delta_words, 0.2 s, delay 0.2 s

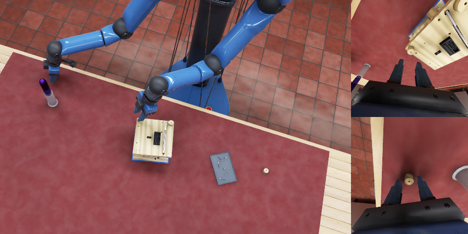R -470 1636 928, -25 97 -5, 19 0 -98, 42. L -29 1465 653, -33 93 -16, 44 0 -90, 33. Base. Camera 1660, 8 91 40, 100 -9 0

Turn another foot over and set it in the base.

R down 2 tipaway 0 close 28 L right 0 tipaway 0 B500500500
